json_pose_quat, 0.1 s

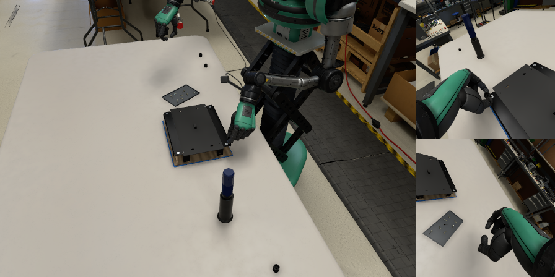R 449 -244 229, 0 -1 -100, 95 32 0, 7, tips 17 31 106, 18 63 108, 7 44 74, -10 41 65, -21 39 59. L 477 270 77, 31 -18 -94, -50 -87 0, 4, tips 16 -34 124, 16 -61 125, 6 -45 65, -10 -42 57, -22 -41 52. Base. Camera 965 905 819, -39 -62 -68, -85 53 1
{"right": {"position": [0.449, -0.244, 0.229], "rotation": [0.003, 0.584, 0.812, -0.002], "gripper": 0.007, "thumb": [0.017, 0.031, 0.106], "index": [0.018, 0.063, 0.108], "middle": [0.007, 0.044, 0.074], "ring": [-0.010, 0.041, 0.065], "little": [-0.021, 0.039, 0.059]}, "left": {"position": [0.477, 0.270, 0.077], "rotation": [0.046, 0.950, -0.254, 0.174], "gripper": 0.004, "thumb": [0.016, -0.034, 0.124], "index": [0.016, -0.061, 0.125], "middle": [0.006, -0.045, 0.065], "ring": [-0.010, -0.042, 0.057], "little": [-0.022, -0.041, 0.052]}, "base": [0.000, 0.000, 0.000]}

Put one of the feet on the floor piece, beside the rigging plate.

{"right": {"ring": [-0.010, 0.041, 0.066]}, "left": {"position": [0.485, 0.266, 0.068], "rotation": [0.046, 0.950, -0.254, 0.175], "gripper": 0.000, "thumb": [0.016, -0.041, 0.122], "index": [0.016, -0.054, 0.123], "little": [-0.021, -0.041, 0.052]}}
